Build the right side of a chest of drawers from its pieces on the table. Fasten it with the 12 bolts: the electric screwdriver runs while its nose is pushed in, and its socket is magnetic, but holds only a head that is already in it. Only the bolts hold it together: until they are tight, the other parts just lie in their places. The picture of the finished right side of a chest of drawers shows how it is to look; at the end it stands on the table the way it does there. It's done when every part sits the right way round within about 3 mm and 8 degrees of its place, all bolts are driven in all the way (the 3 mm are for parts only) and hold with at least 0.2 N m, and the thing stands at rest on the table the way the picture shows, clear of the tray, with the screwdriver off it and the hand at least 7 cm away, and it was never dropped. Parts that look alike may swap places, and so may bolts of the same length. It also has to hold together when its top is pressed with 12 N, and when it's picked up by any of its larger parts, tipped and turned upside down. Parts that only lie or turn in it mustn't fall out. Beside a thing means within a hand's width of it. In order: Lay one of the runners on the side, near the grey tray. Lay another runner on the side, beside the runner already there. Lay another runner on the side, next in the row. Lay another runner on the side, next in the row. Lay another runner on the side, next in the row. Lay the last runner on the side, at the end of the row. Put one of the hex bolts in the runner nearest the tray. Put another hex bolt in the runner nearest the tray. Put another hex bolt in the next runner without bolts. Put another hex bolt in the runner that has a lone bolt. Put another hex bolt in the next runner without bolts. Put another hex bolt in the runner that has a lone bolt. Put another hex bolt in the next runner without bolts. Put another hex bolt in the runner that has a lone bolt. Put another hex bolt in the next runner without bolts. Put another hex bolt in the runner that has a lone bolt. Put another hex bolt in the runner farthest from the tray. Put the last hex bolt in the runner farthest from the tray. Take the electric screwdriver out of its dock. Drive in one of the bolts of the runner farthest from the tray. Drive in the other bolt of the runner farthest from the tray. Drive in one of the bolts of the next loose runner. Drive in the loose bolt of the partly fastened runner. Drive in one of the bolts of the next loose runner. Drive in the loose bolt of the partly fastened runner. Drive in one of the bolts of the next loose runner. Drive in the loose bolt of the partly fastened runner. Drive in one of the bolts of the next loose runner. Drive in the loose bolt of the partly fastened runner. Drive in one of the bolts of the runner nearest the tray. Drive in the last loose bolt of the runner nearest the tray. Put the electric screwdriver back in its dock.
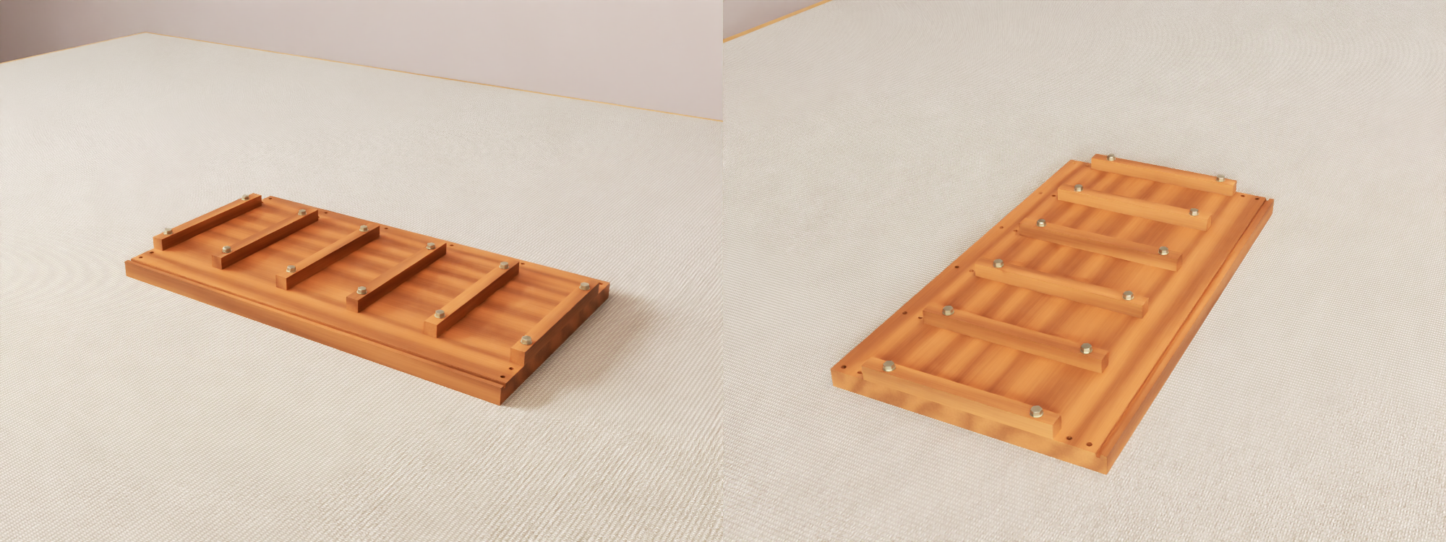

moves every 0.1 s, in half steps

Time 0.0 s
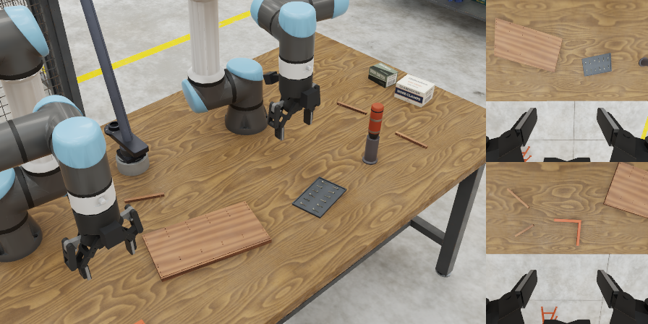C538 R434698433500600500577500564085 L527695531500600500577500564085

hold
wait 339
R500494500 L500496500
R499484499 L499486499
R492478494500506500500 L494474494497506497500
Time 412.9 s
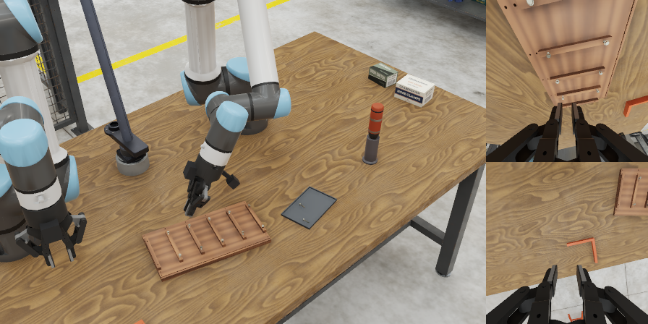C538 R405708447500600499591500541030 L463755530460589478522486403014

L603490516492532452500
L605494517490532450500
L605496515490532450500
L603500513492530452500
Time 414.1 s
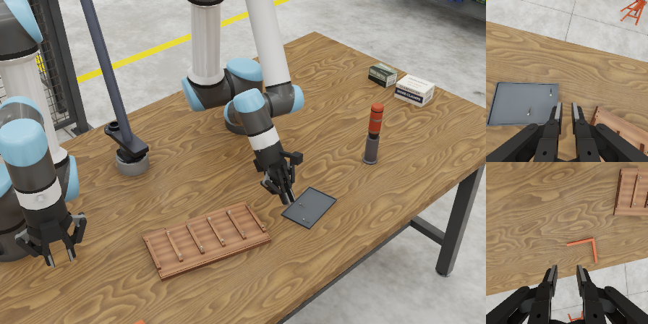C538 R405708447500600499591500541030 L528759540537582458435491424014

L555548507492520466500
L535548504494514477500
L517538503497506489500
L504524501
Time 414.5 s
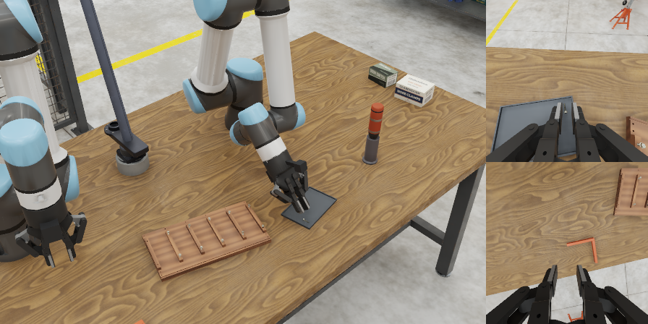C538 R405708447500600499591500541030 L536768541545574450426499432014

hold
hold
hold
hold
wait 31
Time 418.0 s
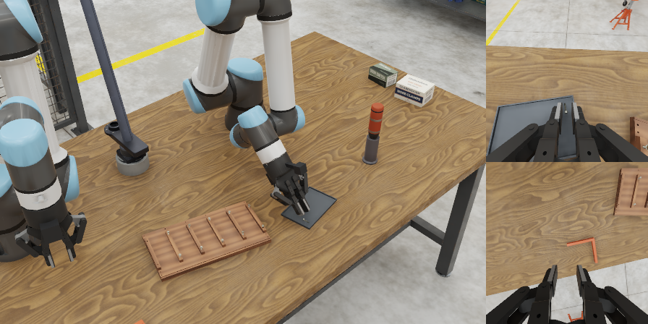C538 R405708447500600499591500541030 L536769541546573450427500432014

L501504499500500500503
L504512499500494500503
L504520499500490500495
L506524497501490499500
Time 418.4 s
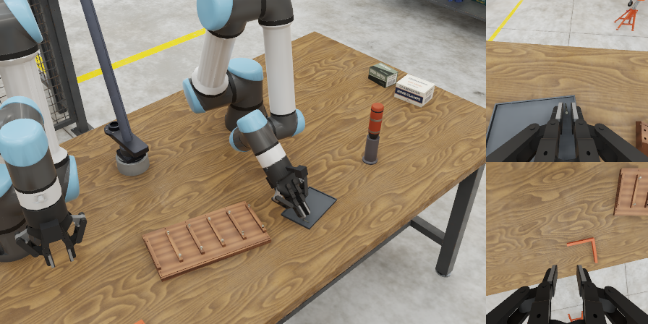C538 R405708447500600499591500541030 L537772540548574452430500429009

L506520494500490497500
L504514499
L503508503500498500500
L501506501
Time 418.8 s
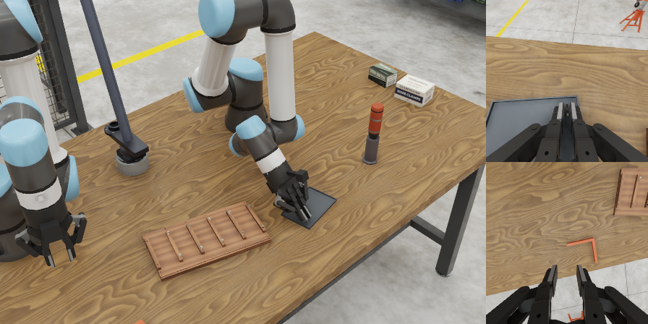C538 R405708447500600499591500541030 L538775540551573454433500426009

L500506500
L500504500
hold
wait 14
L500504500500500500495
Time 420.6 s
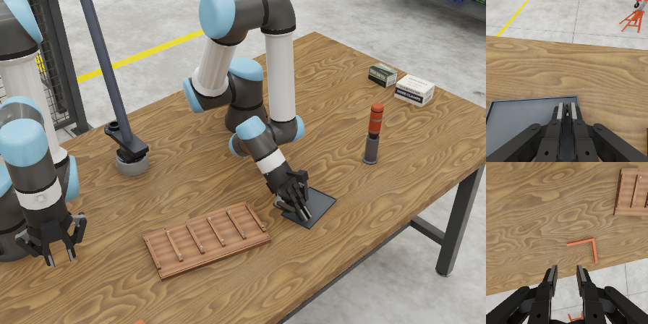C538 R405708447500600499591500541030 L538775540551573454433500426009

L500504500500500500495
hold
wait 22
L500496500
L499484499501500501500
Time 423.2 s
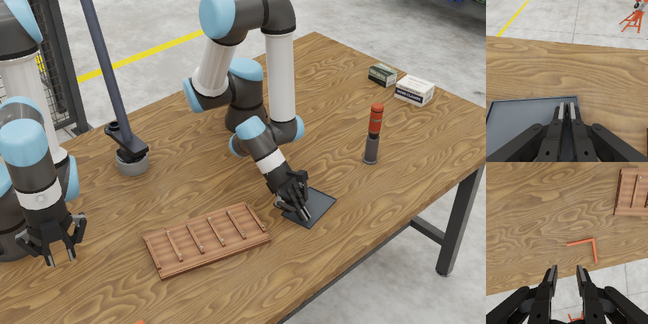C538 R405708447500600499591500541030 L538775540551573454433500426006

L492462497501498504500
L483444494501494510500
L462440484503486523500
L438444474507478535500
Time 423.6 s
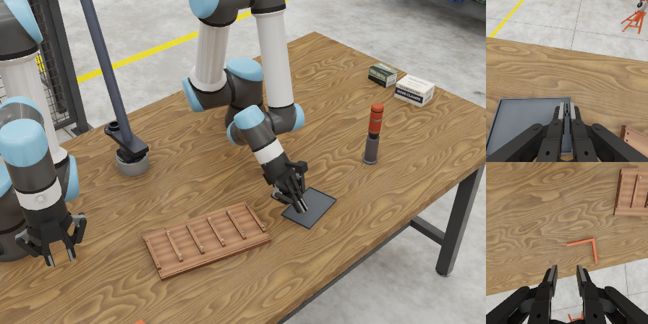C538 R405708447500600499591500541030 L534765538547577457437495423006

L418452466508472542500
L407462463507472544500
L405476464508474542500
L407484466508476540500
